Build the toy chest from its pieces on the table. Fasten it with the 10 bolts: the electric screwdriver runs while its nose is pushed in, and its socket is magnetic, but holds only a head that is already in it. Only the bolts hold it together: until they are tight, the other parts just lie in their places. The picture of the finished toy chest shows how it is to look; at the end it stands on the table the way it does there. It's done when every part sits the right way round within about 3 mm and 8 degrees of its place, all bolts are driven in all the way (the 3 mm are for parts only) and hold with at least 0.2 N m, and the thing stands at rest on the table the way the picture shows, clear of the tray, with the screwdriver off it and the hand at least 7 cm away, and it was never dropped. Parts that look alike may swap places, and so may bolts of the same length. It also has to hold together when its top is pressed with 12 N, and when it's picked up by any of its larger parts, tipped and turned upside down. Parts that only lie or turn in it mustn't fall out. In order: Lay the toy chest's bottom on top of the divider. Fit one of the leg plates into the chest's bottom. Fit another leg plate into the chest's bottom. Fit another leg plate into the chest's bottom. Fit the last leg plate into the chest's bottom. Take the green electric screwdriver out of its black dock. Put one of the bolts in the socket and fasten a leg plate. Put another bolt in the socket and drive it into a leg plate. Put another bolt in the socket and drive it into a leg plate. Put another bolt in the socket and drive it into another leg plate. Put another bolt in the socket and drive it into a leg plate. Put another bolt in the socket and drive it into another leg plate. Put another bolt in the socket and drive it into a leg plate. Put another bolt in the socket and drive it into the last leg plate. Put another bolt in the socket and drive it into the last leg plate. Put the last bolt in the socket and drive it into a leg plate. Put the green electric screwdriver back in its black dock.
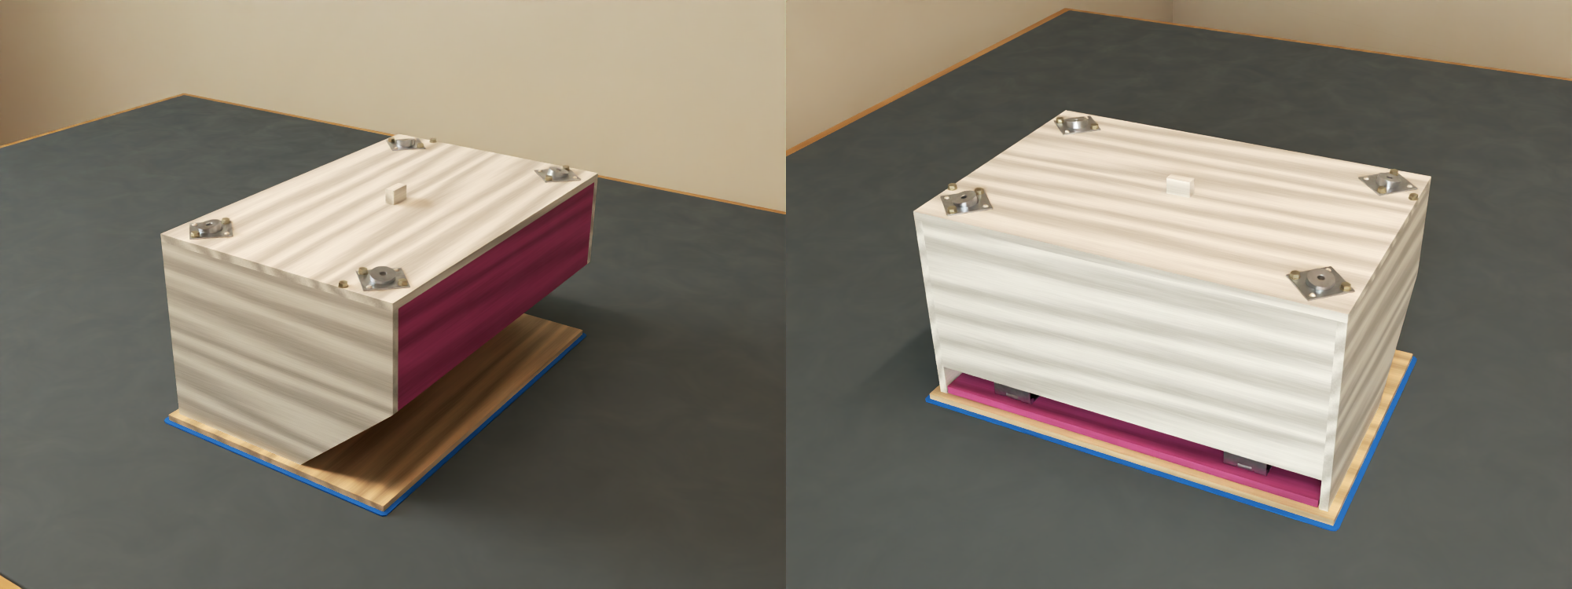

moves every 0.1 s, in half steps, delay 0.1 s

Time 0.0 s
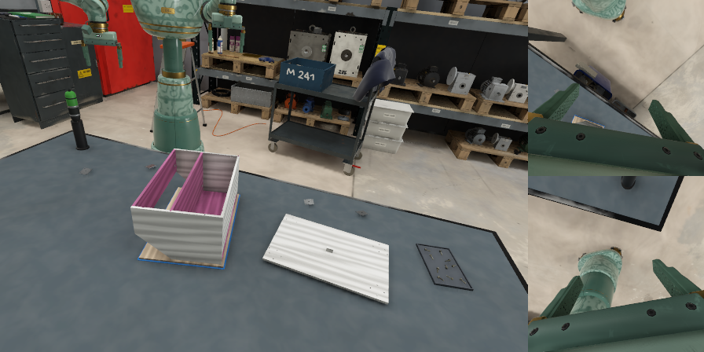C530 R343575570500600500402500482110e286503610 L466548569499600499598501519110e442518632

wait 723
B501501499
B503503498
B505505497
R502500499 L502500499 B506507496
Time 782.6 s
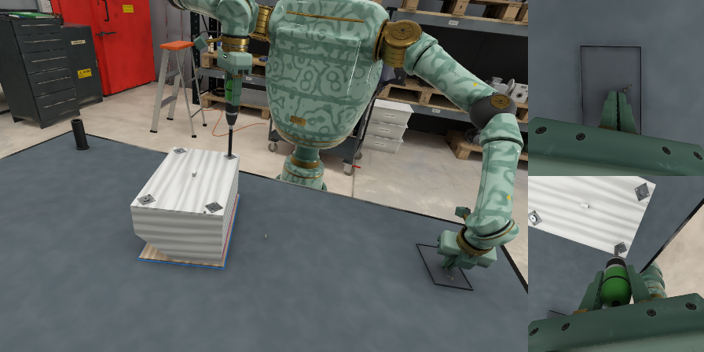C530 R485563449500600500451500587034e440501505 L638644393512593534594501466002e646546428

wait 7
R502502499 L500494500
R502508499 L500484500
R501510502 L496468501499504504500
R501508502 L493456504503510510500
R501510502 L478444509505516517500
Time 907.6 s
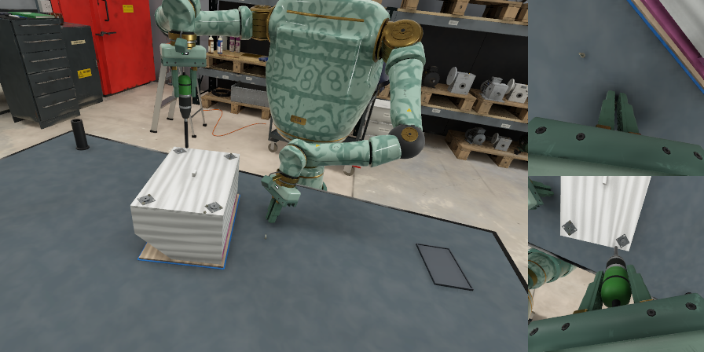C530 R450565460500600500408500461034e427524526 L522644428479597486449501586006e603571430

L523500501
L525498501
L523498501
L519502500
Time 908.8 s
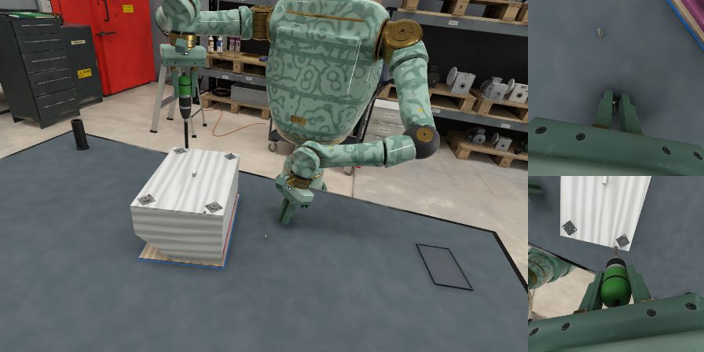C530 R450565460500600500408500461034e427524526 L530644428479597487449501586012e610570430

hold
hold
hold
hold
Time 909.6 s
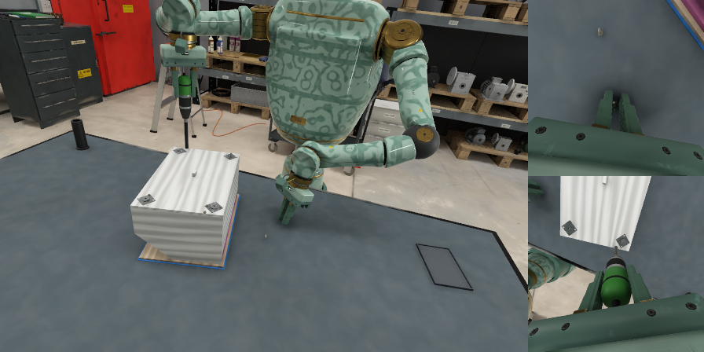C530 R450565460500600500408500461034e427524526 L530644428479597487449501586012e610570430

hold
hold
hold
hold
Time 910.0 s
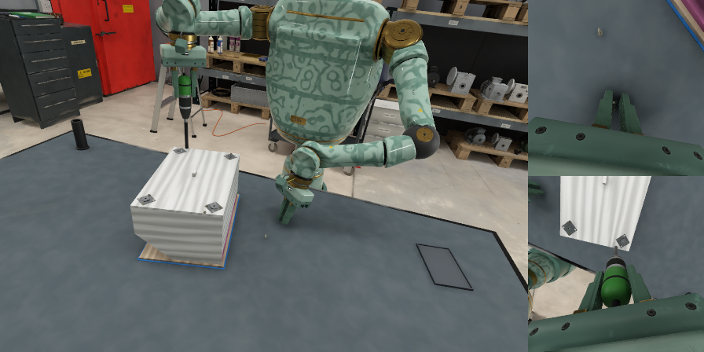C530 R450565460500600500408500461034e427524526 L530644428479597487449501586012e610570430

hold
hold
hold
hold
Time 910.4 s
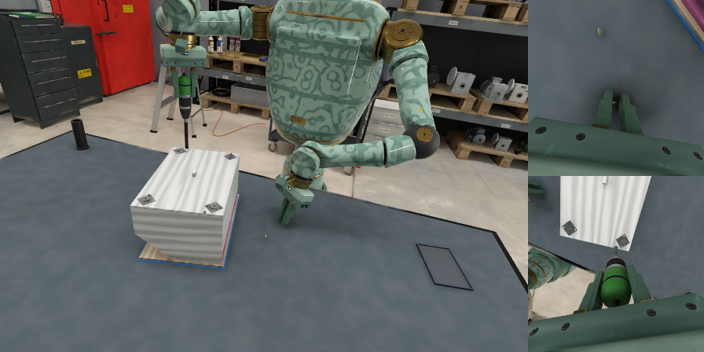C530 R450565460500600500408500461034e427524526 L530644428479597487449501586012e610570430

hold
hold
hold
hold
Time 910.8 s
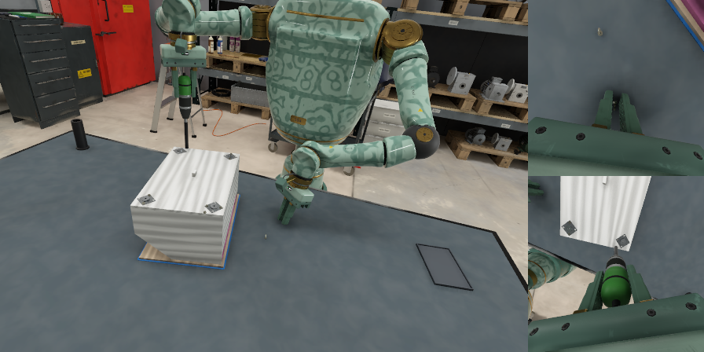C530 R450565460500600500408500461034e427524526 L530644428479597487449501586012e610570430

hold
hold
hold
hold
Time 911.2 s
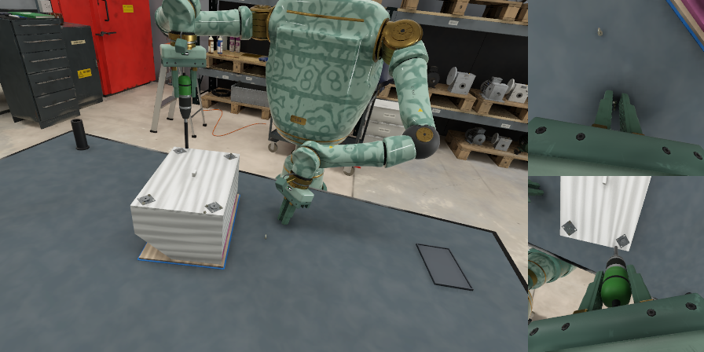C530 R450565460500600500408500461034e427524526 L530644428479597487449501586012e610570430

L498496501500500500497
R501510502 L500488500
L502484501505498494500
R500508500 L505490503514494483500
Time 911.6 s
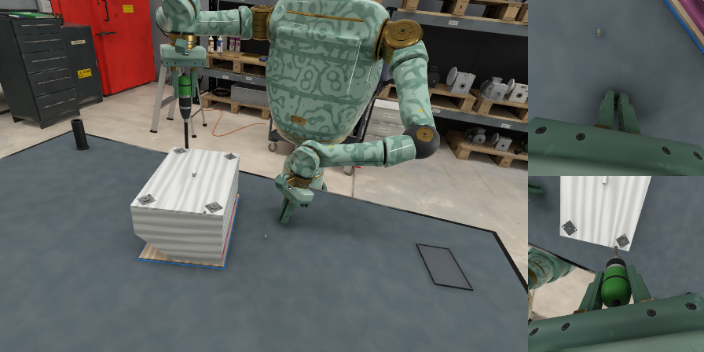C530 R450566460500600500408500461034e427525527 L530643428479597487449501586009e610569429

L506496505520492475500
L506496506522492470500
L508496506522492468500
L510494505522490468500
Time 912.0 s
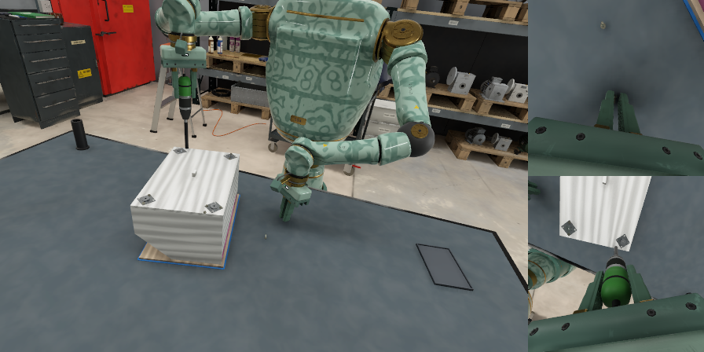C530 R450566460500600500408500461034e427525526 L531642430501600502444498583009e600567427

L511494507522490468500
L511494507522492468500
R500502500 L508494506518492471500
R500496500 L507494504513494475500
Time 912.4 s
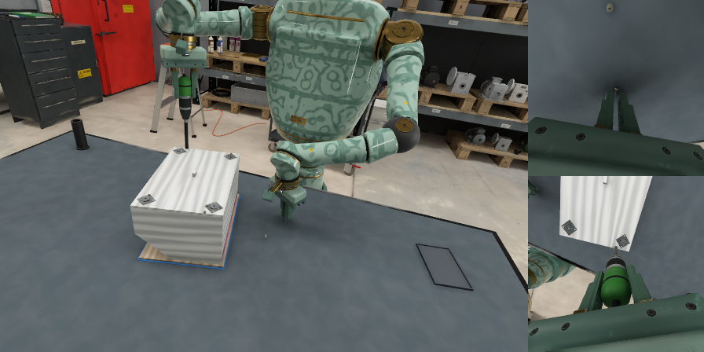C530 R450566460500600500408500460034e427525526 L533641431520597517439499579009e590565427

R501488502 L505496503509496483500
R501480502
R501464502
R502452501 L502498501
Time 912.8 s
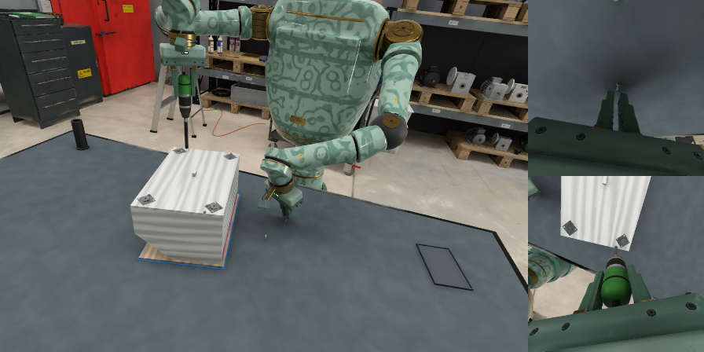C530 R450563460500600500408500461034e426522526 L534640431529593523437501577009e585564427

R502454501
R500466500
R500480500
R501488502
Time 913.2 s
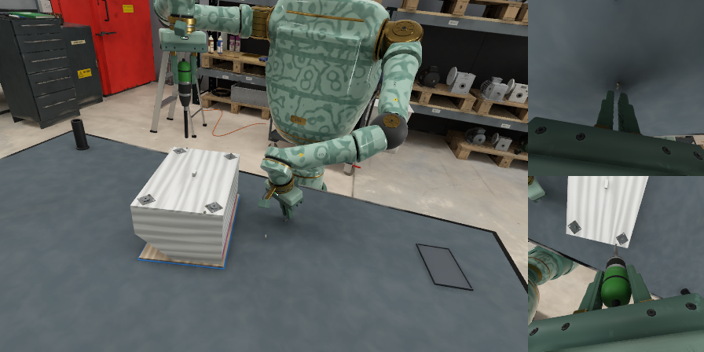C530 R450555460500600500408500461034e427517526 L534640431529593523437501577009e586564427

hold
hold
R500498500
hold
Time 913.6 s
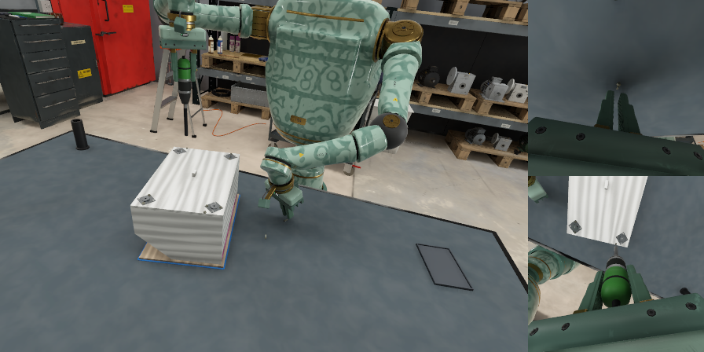C530 R450554460500600500408500461034e427516526 L534640431529593523437501577009e586564427

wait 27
L501502502
L501508502
L502512501
L502514501
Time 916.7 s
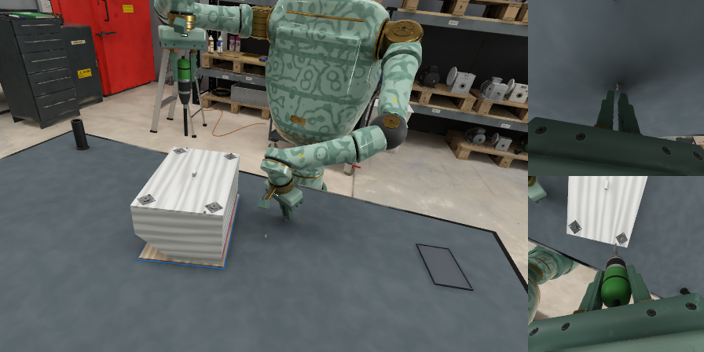C530 R450554460500600500408500461034e427517526 L534642431529593522437501577009e585565428

L501514502
L501510502
L500508500
hold
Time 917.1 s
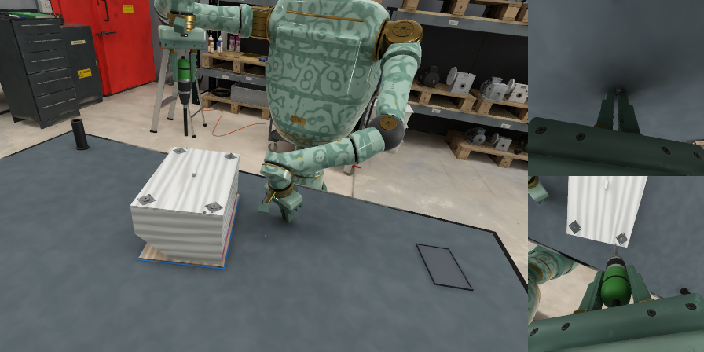C530 R450554460500600500408500461034e427516526 L534644432529593523437501577009e585566429

hold
hold
hold
L500502500500500500491
hold
